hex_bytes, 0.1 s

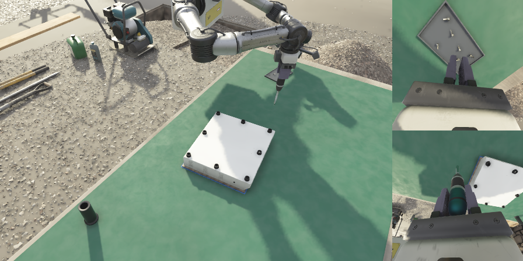R 348 605 942, -1 100 1, -6 1 -100, 31. L 504 810 1359, -29 96 -1, 13 5 99, 10. Base. Camera 878, 0 70 71, 100 1 0

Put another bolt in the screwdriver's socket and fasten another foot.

7D38D581B7EB81C852FFF7EA7EF8107CE7938BEE4D800800800
